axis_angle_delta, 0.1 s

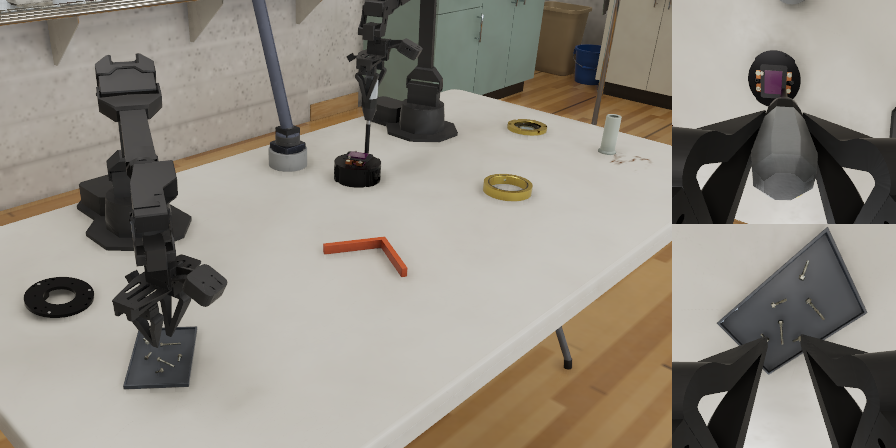R 494 -685 54, -2 1 -100, -29 96 1, 30. L 187 98 206, 0 -4 -100, -45 89 -4, 33. Camera 1310 -1138 703, -63 63 -45, 70 71 2

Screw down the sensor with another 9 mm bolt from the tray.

right position: 0.0 0.0 0.0; gripper: 3.1
left gripper: 2.9
